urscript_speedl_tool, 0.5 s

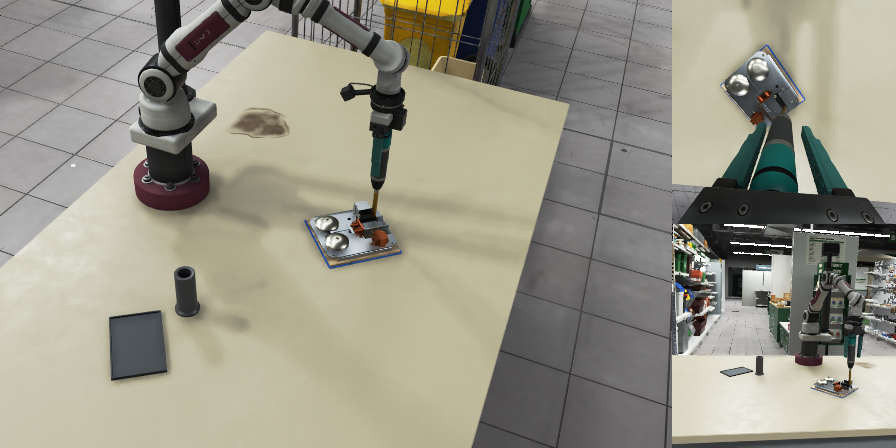R 155 892 1274, 2 100 -2, 36 1 93, 51. Camera 1820, 4 64 77, 100 -7 0

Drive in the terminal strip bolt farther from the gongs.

speedl(in_tool([0.001, 0.000, 0.000, 0.00, 0.00, 1.16]), a=5)
rq_move(92)
